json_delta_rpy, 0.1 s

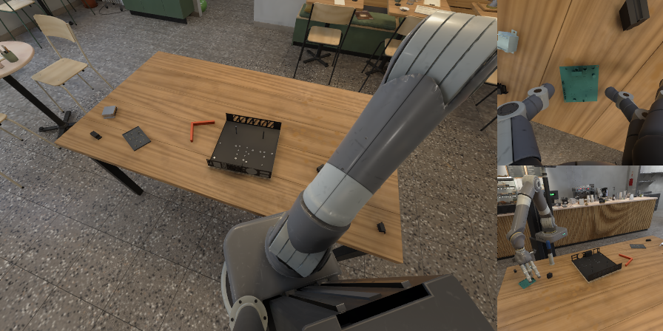R 263 -427 81, 0 0 -100, 99 -17 0, 87, tips 0 -56 176, 30 125 157, 0 54 178, -30 125 157. Base. Head -15 58. Camera 6 139 800, 51 -14 -85, -26 -97 0

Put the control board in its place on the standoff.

{"arm": {"position": {"x": 0.8, "y": -1.3, "z": -9.1}, "grip": 0.58}}
